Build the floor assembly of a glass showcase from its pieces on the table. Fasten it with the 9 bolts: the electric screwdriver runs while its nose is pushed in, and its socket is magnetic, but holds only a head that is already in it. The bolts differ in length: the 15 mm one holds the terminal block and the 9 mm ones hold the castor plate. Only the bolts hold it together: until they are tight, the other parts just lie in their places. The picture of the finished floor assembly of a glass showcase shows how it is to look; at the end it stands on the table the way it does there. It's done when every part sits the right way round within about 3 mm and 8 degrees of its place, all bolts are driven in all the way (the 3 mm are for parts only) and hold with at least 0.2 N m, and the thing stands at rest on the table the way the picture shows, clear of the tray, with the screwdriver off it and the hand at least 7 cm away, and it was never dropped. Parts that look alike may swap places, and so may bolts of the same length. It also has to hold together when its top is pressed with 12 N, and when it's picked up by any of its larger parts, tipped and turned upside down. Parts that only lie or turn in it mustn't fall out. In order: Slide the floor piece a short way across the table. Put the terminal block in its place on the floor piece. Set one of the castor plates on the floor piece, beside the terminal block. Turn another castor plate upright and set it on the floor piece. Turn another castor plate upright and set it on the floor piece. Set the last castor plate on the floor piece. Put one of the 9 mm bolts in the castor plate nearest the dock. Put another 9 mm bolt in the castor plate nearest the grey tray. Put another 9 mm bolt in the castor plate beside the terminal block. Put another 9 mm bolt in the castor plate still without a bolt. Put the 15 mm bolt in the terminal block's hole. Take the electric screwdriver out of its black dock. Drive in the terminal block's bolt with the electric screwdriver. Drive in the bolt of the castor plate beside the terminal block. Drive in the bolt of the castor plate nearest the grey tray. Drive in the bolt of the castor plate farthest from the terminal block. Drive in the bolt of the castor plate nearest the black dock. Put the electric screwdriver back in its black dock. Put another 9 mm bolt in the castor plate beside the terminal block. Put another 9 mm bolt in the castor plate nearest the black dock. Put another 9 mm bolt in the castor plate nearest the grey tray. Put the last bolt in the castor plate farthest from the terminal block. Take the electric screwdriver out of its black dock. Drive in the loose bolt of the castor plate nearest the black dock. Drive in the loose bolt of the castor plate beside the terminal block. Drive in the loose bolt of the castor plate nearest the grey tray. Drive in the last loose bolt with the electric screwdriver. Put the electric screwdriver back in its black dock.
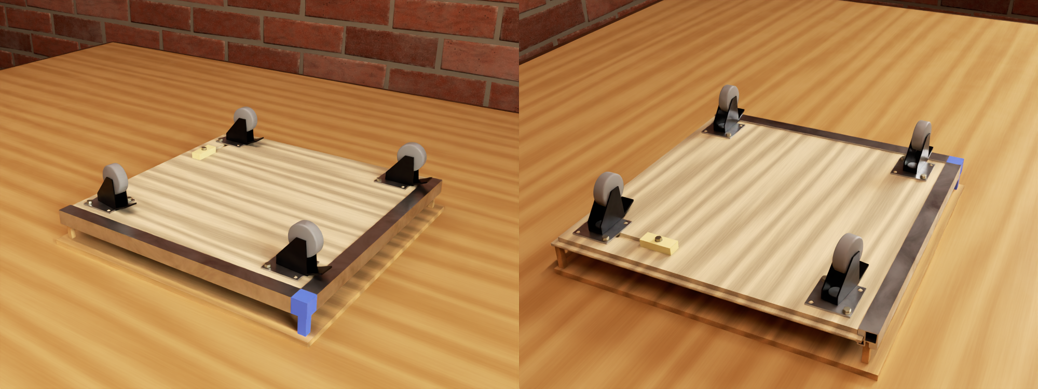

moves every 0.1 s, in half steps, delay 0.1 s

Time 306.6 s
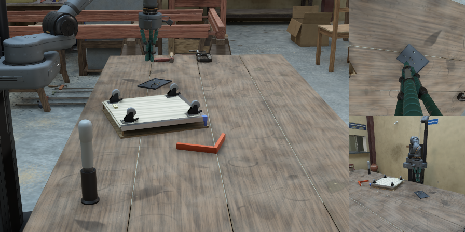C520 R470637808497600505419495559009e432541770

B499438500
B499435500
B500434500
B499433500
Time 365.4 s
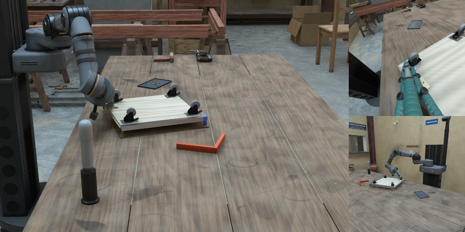C520 R436656721505545589587455518013e417576687

R497500495
R498496493
R499492492
R499486492
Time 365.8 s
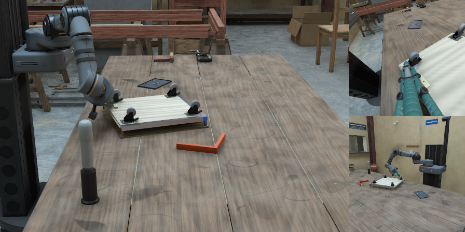C520 R435656720505545589588455518013e417575686

R501480493
R504472493497500500500
R505460494494500501500e494454511
R504450498483500502500
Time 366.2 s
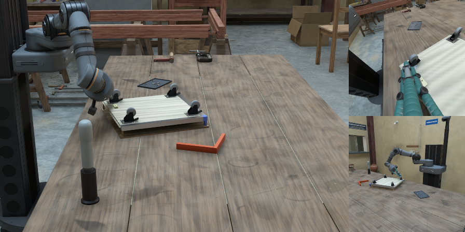C520 R436650718505547588588456519013e416572687

R503444500470500502500
R503442503465500502500
R502446504465500502500
R499458504467498502500
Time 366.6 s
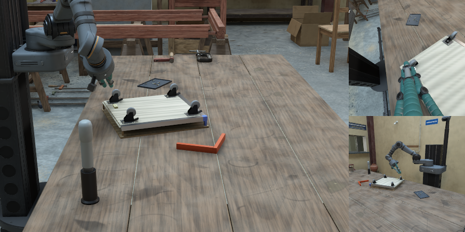C520 R436638718505566575588462528013e414551698

R499468502473498501500
R500482500485498503500
R500494500496500502500
hold
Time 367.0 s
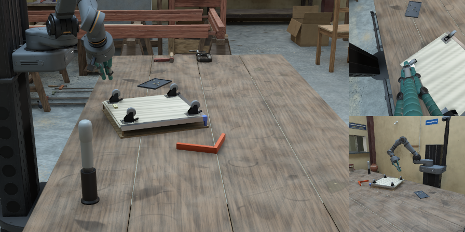C520 R436632719503578563588468534013e412537712

hold
hold
hold
hold
hold
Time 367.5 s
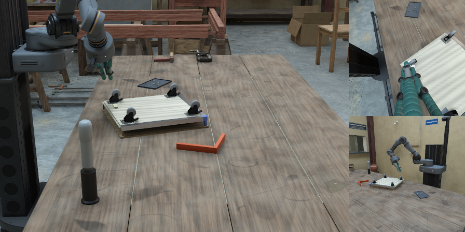C520 R436632719504577564589468534013e412537712

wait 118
R500500503498498499500
R505502509498494496500
R511502522496488492500
R521502538491478485500
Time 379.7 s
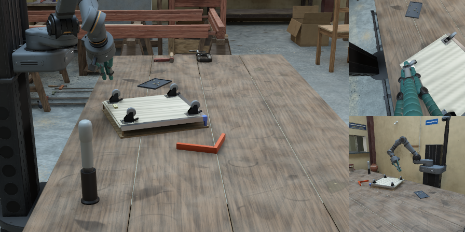C520 R437633720503578563587466537013e412537713

R528504554488470477500
R537506569484460472500
R545506578484452469500
R548506583482446468500
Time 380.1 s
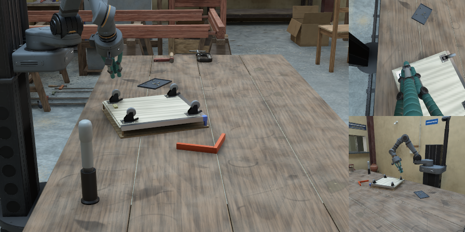C520 R442634731503582557571458557013e416532724

R547506585481444469500e511476584
R547504588481444469500
R547504588483442470500
R549504589483440473500
